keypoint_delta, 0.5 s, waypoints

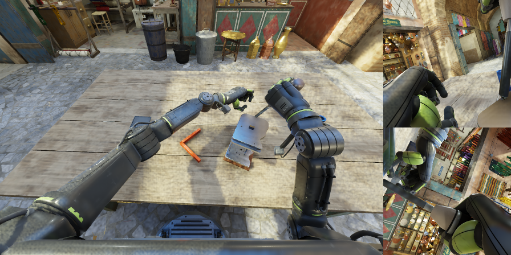R 306 272 388, 58 13 80, -78 -20 60, 0, tips 15 42 123, 21 49 124, 6 44 122, -12 47 122, -28 47 109. L 262 413 485, 74 67 6, -55 66 -51, 7, tips 18 -31 106, 18 -63 108, 6 -43 74, -9 -40 66, -21 -39 60. Base. Head 0 50. Camera 563, 0 77 64, 100 0 0

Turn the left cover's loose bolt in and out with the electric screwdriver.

R496498504512507488514506490t503525489i498478487m500497498r500500500l500499500 L500500500497503498502497503t500501500i500500500m500500500r500500500l500500499
